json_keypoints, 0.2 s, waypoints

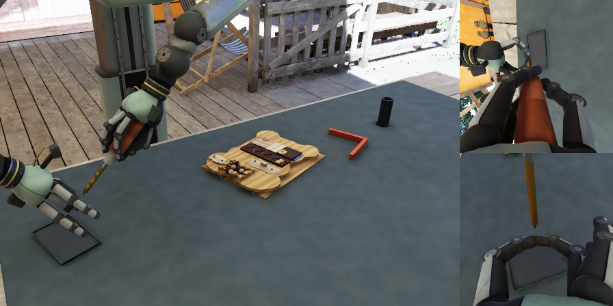R 521 -354 93, 0 71 -71, 100 1 0, 0, tips 0 -8 128, 23 93 137, 0 5 130, -23 93 136. L 519 -247 191, 2 -63 -77, -1 77 -63, 27, tips 0 15 144, 23 0 146, 0 -30 147, -23 -1 146. Base. Camera 1332 -454 644, -74 45 -50, 52 85 0
{"right": {"points": [521.0, -438.6, 177.7, 510.6, -353.9, 92.8, 530.6, -353.7, 92.8], "thumb": [0.0, -7.9, 128.5], "index": [23.0, 92.8, 136.7], "middle": [0.0, 4.5, 129.7], "ring": [-23.0, 92.7, 136.2]}, "left": {"points": [516.5, -171.3, 283.4, 518.4, -229.1, 175.7, 518.8, -265.4, 205.5], "thumb": [0.0, 15.0, 144.0], "index": [23.0, -0.2, 145.8], "middle": [0.0, -29.7, 146.5], "ring": [-23.0, -0.7, 146.1]}, "base": [0.0, 0.0, 0.000]}

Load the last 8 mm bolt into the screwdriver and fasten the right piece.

{"right": {"points": [520.7, -438.1, 178.2, 508.2, -353.4, 93.3, 532.5, -353.2, 93.3], "thumb": [0.0, -12.9, 129.5], "index": [23.0, 101.8, 129.6], "middle": [0.0, 11.5, 130.7], "ring": [-23.0, 98.7, 132.2]}, "left": {"points": [516.8, -143.2, 296.7, 518.8, -204.6, 192.5, 519.0, -229.8, 212.2], "thumb": [0.0, -2.1, 136.1], "index": [23.0, -0.5, 145.9], "middle": [0.0, -2.3, 137.4], "ring": [-23.0, -0.1, 145.9]}, "base": [0.1, -0.1, 0.000]}
